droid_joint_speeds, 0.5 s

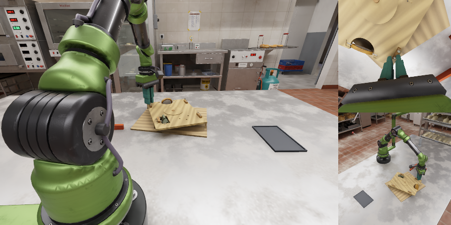R joints 13 44 11 80 -28 67 -68, 504 -48 58, 0 0 -100, -77 63 0, 12. Camera -174 -122 314, 90 -2 -43, -3 -100 -1

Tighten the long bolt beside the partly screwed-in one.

[0.19, 0.01, 0.29, 0.05, -0.23, 0.01, -1.28, 0.88]
